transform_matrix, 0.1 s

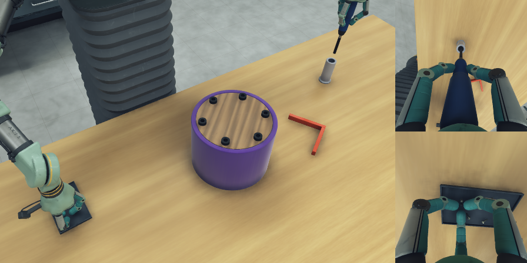R 508 -404 8, 0 0 -100, -93 37 0, 12, tips 0 -14 133, 13 7 133, -13 7 132. L 444 670 273, 0 1 -100, 70 71 0, 23, tips 0 19 146, 19 -11 146, -15 -9 146. Base. Camera 1130 -340 973, -56 34 -76, 51 86 0
right matrix: -0.369 -0.929 0.000 0.508 -0.929 0.369 -0.001 -0.404 0.001 0.000 -1.000 0.008; gripper: 0.012; thumb: 0.000 -0.014 0.133; index: 0.013 0.007 0.133; middle: -0.013 0.007 0.132
left matrix: -0.709 0.705 -0.002 0.444 0.705 0.709 0.005 0.670 0.005 0.002 -1.000 0.273; gripper: 0.023; thumb: 0.000 0.019 0.146; index: 0.019 -0.011 0.146; middle: -0.015 -0.009 0.146
base: 0.000 0.000 0.000

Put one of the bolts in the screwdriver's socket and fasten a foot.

right matrix: -0.369 -0.930 0.002 0.508 -0.930 0.369 -0.001 -0.405 0.000 -0.002 -1.000 0.003; middle: -0.013 0.007 0.133
left matrix: -0.710 0.705 -0.002 0.444 0.705 0.710 0.006 0.670 0.005 0.003 -1.000 0.275; gripper: 0.008; thumb: 0.001 -0.006 0.131; index: -0.010 0.014 0.119; middle: -0.001 0.000 0.138
